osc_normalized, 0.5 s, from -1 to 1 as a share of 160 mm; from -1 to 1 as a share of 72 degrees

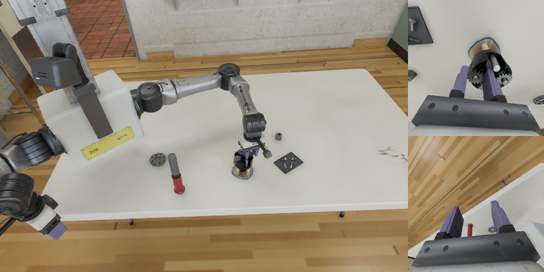R 383 -251 296, 0 0 -100, -90 -44 0, 56. L 423 474 116, 0 0 -100, -31 -95 0, 32. Base. Camera 896 -44 940, -59 37 -72, 58 81 -6

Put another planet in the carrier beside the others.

[0.000, 0.000, 0.000, 0.000, 0.000, 0.000, -0.19, 0.000, 0.001, -0.005, 0.000, 0.000, 0.000, 0.01, 0.000, 0.000, 0.000]
